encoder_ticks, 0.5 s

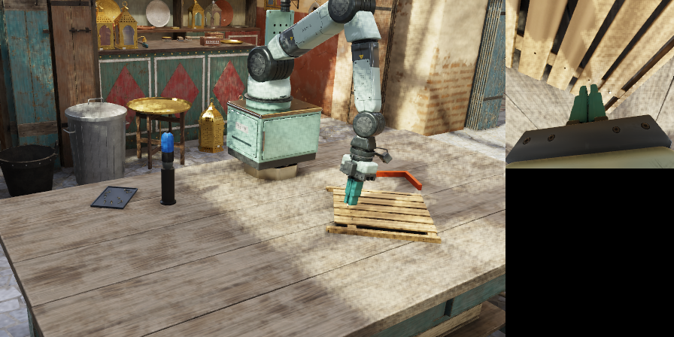R joints -8 51 -5 114 -18 17 112, 428 -32 59, 0 -15 -99, 100 1 0, 6. Camera 1391 -1048 645, -77 54 -35, 56 83 4
1957,2627,1996,3342,1845,2243,3322,6

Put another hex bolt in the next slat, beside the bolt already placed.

1942,2638,1993,3337,1851,2239,3331,0
